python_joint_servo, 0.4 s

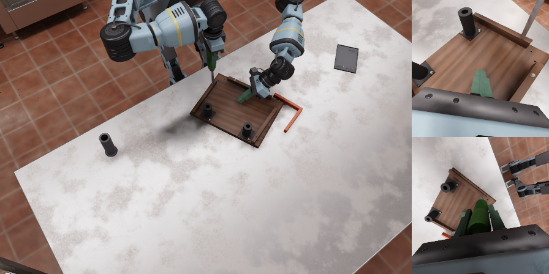R joints 127 41 -88 121 -81 93 5, 416 -153 967, -1 0 -100, -96 27 1, 36. L joints 99 7 -90 56 -59 59 -97, 543 -93 792, -24 -69 -69, -81 53 -25, 0. Torso joints 386. Base. Camera 1117 -696 1961, -39 29 -88, 59 81 1
right.servo_j([2.208, 0.723, -1.544, 2.108, -1.419, 1.618, 0.090])
right.gripper.move(0.036)
left.servo_j([1.733, 0.120, -1.568, 0.980, -1.024, 1.022, -1.687])
left.gripper.move(0.000)
torso.move(0.386)
base.move(0.000, 0.000, 0.000)

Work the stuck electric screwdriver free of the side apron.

right.servo_j([2.190, 0.712, -1.521, 2.089, -1.429, 1.638, -0.223])
left.servo_j([1.720, 0.105, -1.586, 0.952, -1.039, 1.024, -1.692])
